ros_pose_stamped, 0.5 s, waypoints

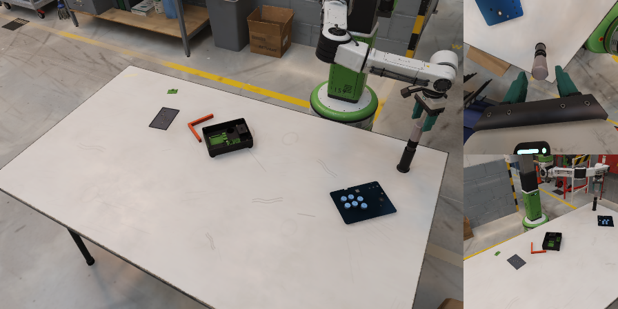R 623 419 1008, 0 0 -100, -78 -63 0, 57. Base. Camera 1725 373 1897, -56 -39 -73, -49 87 -9
pose: {position: {x: 0.6234, y: 0.4190, z: 1.0081}, orientation: {x: 0.903, y: -0.429, z: -0.001, w: 0.001}}
gripper: {position: 0.0569}
base: {forward: 0.0000, left: 0.0000, turn_left: 0.000}

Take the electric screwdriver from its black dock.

pose: {position: {x: 0.6252, y: 0.4174, z: 0.9495}, orientation: {x: 0.903, y: -0.429, z: 0.001, w: 0.004}}
gripper: {position: 0.0461}
base: {forward: 0.0000, left: 0.0002, turn_left: 0.000}
